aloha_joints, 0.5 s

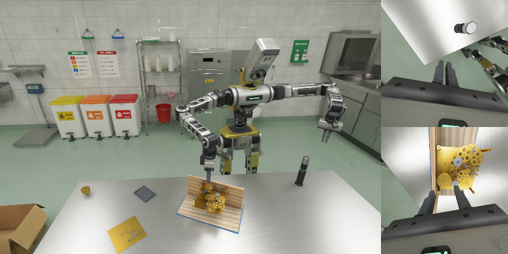R joints 75 68 -82 86 85 -84 -53, 453 -425 965, 0 0 -100, 94 -33 0, 45. L joints 110 61 -110 104 99 -85 -9, 430 298 1055, -1 -1 -100, -77 -64 1, 7. Torso joints 483. Base. Camera 1222 -718 1650, -87 22 -44, 25 97 0
[1.922, 1.068, -1.926, 1.823, 1.729, -1.486, -0.156, 0.06, 1.316, 1.195, -1.437, 1.505, 1.476, -1.463, -0.925, 0.41, 0.483, 0.000, 0.000, 0.000]

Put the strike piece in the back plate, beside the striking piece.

[1.894, 1.020, -1.916, 1.821, 1.725, -1.465, -0.212, 0.08, 1.333, 1.194, -1.423, 1.565, 1.477, -1.500, -0.812, 0.41, 0.483, 0.000, 0.000, 0.000]
